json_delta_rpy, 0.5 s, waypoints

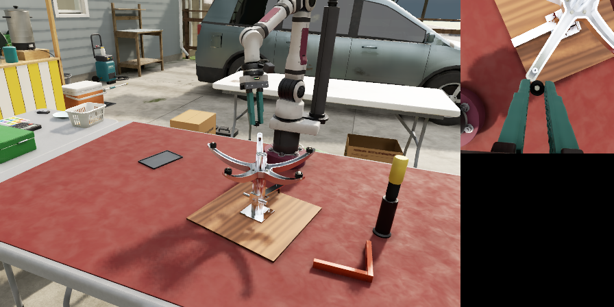R 265 -52 241, 18 19 -97, 72 -69 0, 18. Camera 1217 218 557, -86 -32 -40, -36 93 3

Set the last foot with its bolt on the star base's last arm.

{"arm": {"position": {"x": -1.9, "y": 3.1, "z": -11.5}, "rotation": {"roll": 0.2, "pitch": 0.1, "yaw": 0.1}, "grip": 0.11}}
